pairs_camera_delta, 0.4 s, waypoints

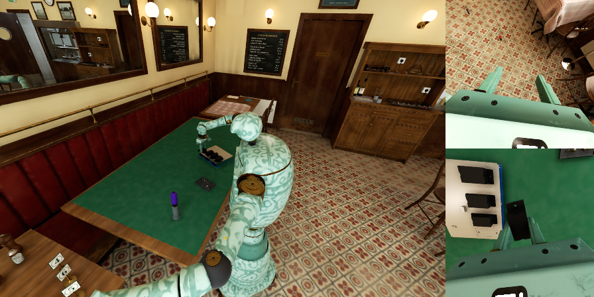R -171 10 1588, -4 86 52, -51 43 -75, 33. L -212 582 431, 41 91 -10, -78 29 -55, 71. Base. Camera 996, 4 -85 -52

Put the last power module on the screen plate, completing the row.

R: position x=+7 y=-31 z=+52 rotation rx=+1.7 ry=-22.9 rz=-13.9 grip=-10 | L: position x=+0 y=+0 z=+0
